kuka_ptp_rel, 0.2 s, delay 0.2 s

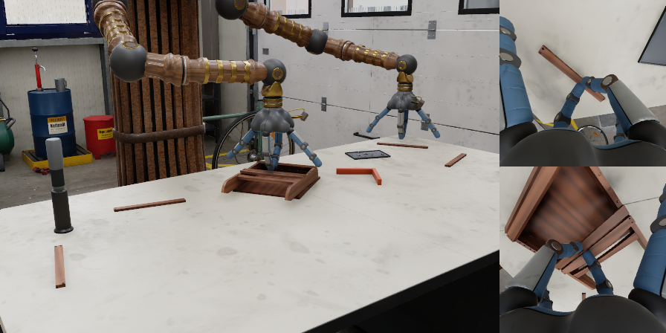R joints 20 68 -96 94 68 -86 133, 617 53 838, -1 0 -100, 55 -83 0, 7, tips 0 -13 179, 146 0 157, 0 13 179, -144 0 159. L joints 93 70 -95 76 71 -80 106, 485 804 811, 0 0 -100, 51 -86 0, 0, tips 0 10 178, 137 0 165, 0 -7 177, -136 0 165. Torso joints 363. Base. Camera 1891 -872 1266, -80 53 -27, 55 83 -2

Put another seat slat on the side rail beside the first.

R: GRIP(6.8)
L: PTP_REL {A1 -0.02, A2 -0.22, A3 -0.02, A4 -0.61, A5 -0.11, A6 0.26, A7 -0.53}
L: GRIP(6.5)
